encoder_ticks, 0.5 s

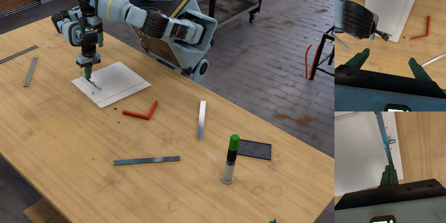R joints 100 32 -76 120 68 -101 -1, 438 -110 834, 13 -2 -99, 99 -10 13, 0. L joints 149 10 -89 82 -63 99 -105, 471 -2 1102, -1 0 -100, 0 100 0, 110. Torso joints 356. Base. Camera 1431 1329 2036, -57 -52 -64, -69 72 3
3184,2415,1187,3418,2823,894,2036,0,3745,2160,1036,2979,1333,3179,850,110,356,0,0,2048

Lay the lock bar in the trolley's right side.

3141,2398,1151,3389,2754,935,2033,0,3745,2160,1036,2980,1333,3178,850,110,356,0,0,2048
